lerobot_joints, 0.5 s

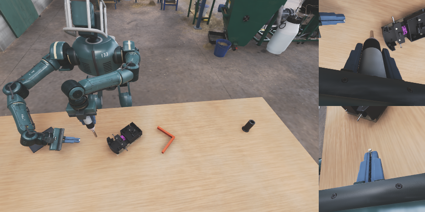R joints 78 39 -92 67 -36 67 -67, 538 -113 67, -13 83 -54, 94 -6 -33, 2. L joints 104 1 -82 50 -84 105 -130, 548 0 246, 0 0 -100, 1 100 0, 37. Torso joints 283. Base. Camera 1007 230 863, -64 15 -75, 16 99 6
{"right_j1.pos": 78.1, "right_j2.pos": 39.0, "right_j3.pos": -91.9, "right_j4.pos": 66.9, "right_j5.pos": -35.6, "right_j6.pos": 67.1, "right_j7.pos": -67.2, "right_grip.pos": 1, "left_j1.pos": 104.0, "left_j2.pos": 0.6, "left_j3.pos": -82.4, "left_j4.pos": 49.8, "left_j5.pos": -83.9, "left_j6.pos": 104.9, "left_j7.pos": -129.6, "left_grip.pos": 33, "t1.pos": 282.8, "forward.pos": 0.0, "left.pos": 0.0, "turn_left.pos": 0.0}

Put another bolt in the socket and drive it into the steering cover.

{"right_j1.pos": 70.0, "right_j2.pos": 31.1, "right_j3.pos": -82.1, "right_j4.pos": 59.7, "right_j5.pos": -29.9, "right_j6.pos": 68.1, "right_j7.pos": -86.8, "right_grip.pos": 0, "left_j1.pos": 104.1, "left_j2.pos": 0.6, "left_j3.pos": -82.3, "left_j4.pos": 49.9, "left_j5.pos": -83.9, "left_j6.pos": 104.9, "left_j7.pos": -129.6, "left_grip.pos": 0, "t1.pos": 283.0, "forward.pos": 0.0, "left.pos": 0.0, "turn_left.pos": 0.0}
